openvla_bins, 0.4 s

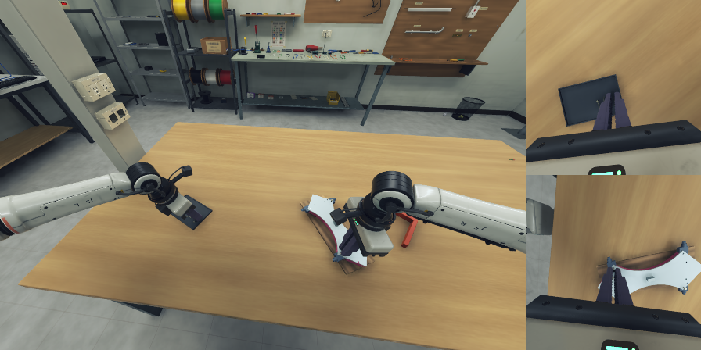R 238 215 505, 0 71 70, 0 -70 71, 6. L -239 148 633, 18 54 82, 79 42 -45, 8. Base. Head 0 44. Camera 568, 0 -72 -69

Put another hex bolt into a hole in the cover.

128 130 131 128 128 128 0 128 131 130 128 128 128 17 128 128 128 128 128
